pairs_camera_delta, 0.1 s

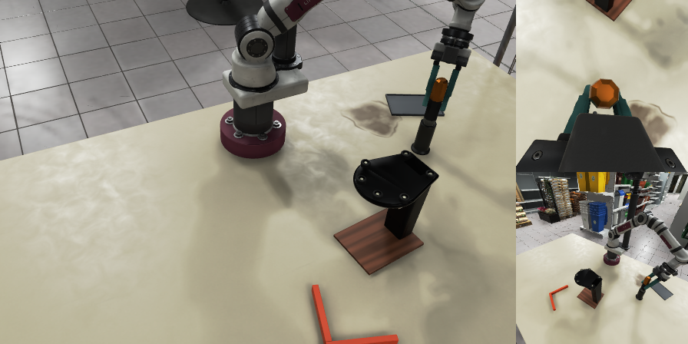R 423 -164 1229, -23 94 27, -91 -30 29, 30. Camera 871, 2 -72 -69

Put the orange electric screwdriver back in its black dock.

position x=+0 y=+1 z=+1 rotation rx=-0.2 ry=-0.1 rz=+0.0 grip=-30
